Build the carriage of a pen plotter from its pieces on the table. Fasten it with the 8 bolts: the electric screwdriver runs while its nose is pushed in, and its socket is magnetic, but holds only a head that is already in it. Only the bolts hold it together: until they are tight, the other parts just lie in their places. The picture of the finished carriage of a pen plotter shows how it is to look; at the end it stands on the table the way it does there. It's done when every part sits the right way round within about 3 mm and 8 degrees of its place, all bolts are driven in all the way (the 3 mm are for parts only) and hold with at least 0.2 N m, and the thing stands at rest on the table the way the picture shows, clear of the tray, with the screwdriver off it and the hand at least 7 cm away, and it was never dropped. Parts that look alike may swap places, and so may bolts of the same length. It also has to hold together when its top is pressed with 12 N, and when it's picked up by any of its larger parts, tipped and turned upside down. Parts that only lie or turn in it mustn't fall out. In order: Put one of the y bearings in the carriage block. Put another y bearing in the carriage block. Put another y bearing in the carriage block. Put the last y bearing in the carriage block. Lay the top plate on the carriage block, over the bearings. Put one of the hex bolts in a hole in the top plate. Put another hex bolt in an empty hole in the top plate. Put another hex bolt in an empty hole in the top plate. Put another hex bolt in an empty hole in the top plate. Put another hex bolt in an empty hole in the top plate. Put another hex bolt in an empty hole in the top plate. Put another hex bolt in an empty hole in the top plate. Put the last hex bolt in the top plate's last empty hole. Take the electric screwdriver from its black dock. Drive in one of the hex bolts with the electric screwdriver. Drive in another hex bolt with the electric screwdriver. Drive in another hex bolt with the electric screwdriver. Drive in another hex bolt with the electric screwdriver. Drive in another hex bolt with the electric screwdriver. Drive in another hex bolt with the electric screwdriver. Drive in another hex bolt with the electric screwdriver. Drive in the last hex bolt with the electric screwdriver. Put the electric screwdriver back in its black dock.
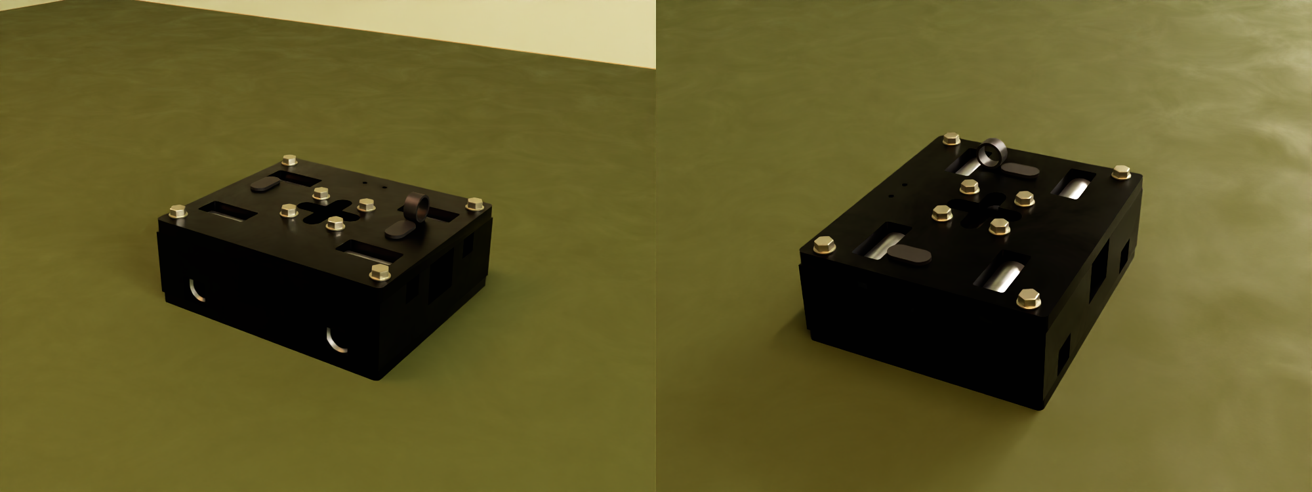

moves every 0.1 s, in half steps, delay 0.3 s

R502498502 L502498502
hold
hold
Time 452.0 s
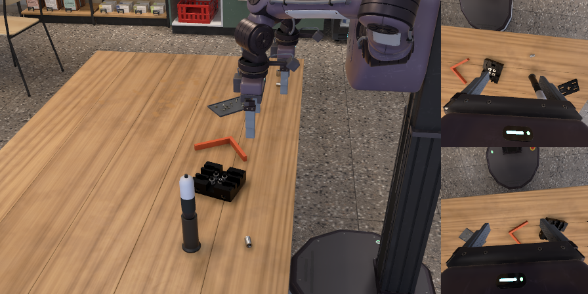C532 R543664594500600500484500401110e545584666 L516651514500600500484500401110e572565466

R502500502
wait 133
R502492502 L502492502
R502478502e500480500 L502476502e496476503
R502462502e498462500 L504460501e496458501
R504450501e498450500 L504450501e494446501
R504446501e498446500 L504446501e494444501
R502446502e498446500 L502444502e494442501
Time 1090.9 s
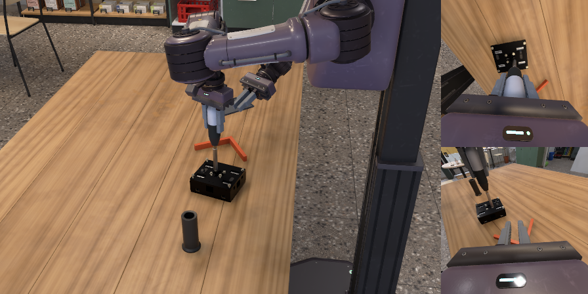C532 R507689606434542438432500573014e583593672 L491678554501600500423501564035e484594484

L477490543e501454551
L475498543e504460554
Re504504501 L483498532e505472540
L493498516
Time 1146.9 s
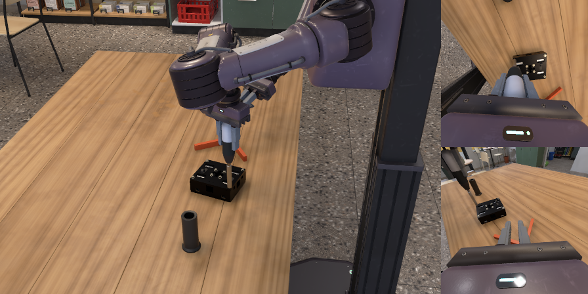C532 R507689605434542438431500573014e583593672 L501679533502600501423500564035e489597462

Re504504501 L473434452517474495500e553430405
L462442440517470495500e569442402
L461454430515468493500
L456460425507468495500
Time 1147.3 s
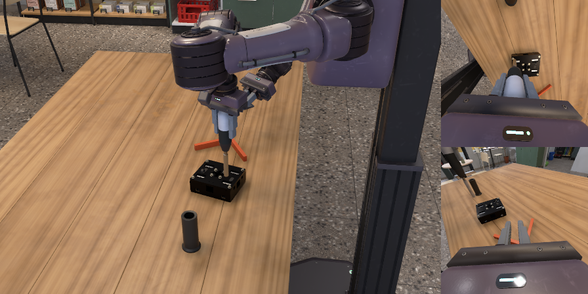C532 R507690605434542438431500573014e582593672 L499666530502600509416497555035e492583452

L456472415497470496500e557492447
Re492500499 L457482408491470498500e546476465
L460494406486470499500e533470480
L463508411482472499500e519472492
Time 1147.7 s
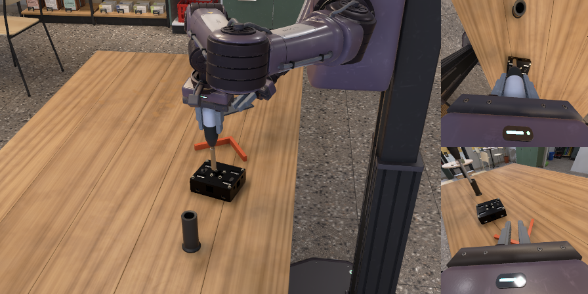C532 R507689605434542438431500573014e584593672 L489656515503598519406496533035e508576432

L472522424482474499500
L479526441484478501500
L489524465490486502500
L497516484494492501500
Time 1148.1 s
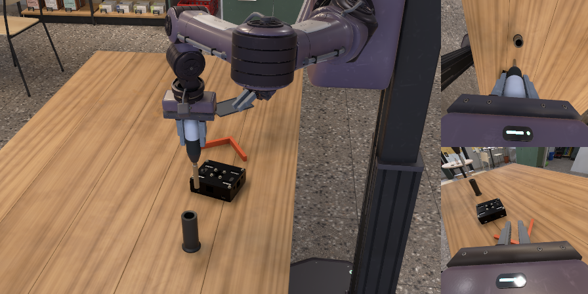C532 R507689605434542438431500573014e583594672 L480655495501599511401500512035e516571426

hold
hold
hold
hold
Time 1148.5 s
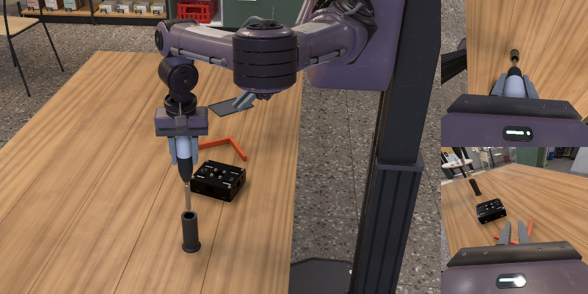C532 R507689605434542438431500573014e584593672 L477660487500600502400500499035e516573426

hold
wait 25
L502502500
L502508502
L503518504
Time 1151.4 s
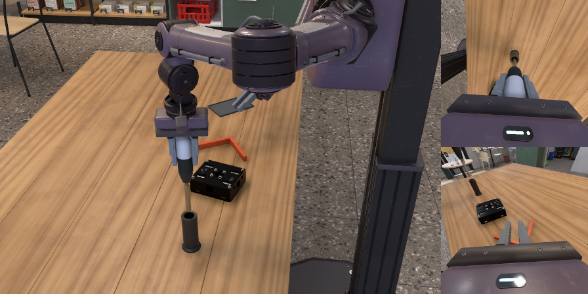C532 R507689605434542438431500573014e584594672 L477660487500600502400500499035e516573426

L503528504
L502542502e485506509
L502552500
L502558500
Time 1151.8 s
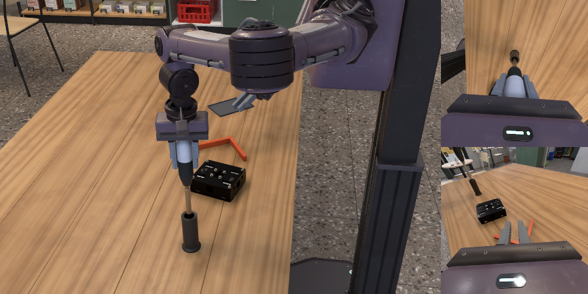C532 R507689605434542438431500573014e584594672 L477664487500600502400500499035e515573427

L502558502
L502552502
L504546499e491528506
Re498500500 L504536497
